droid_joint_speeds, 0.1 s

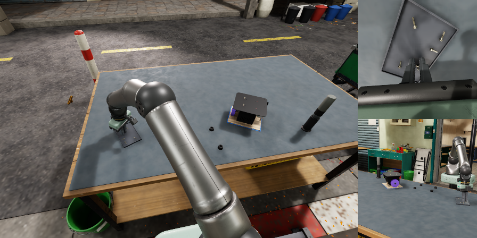R joints -23 54 8 73 -5 47 -24, 625 318 16, 7 10 -99, -81 58 0, 9. Torso joints 441. Base. Camera 12 135 694, 69 -13 -71, -18 -98 0

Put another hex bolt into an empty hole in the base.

[0.00, 0.00, 0.00, 0.00, 0.00, 0.00, 0.00, 1.00, 0.000, 0.000, 0.000, 0.00]
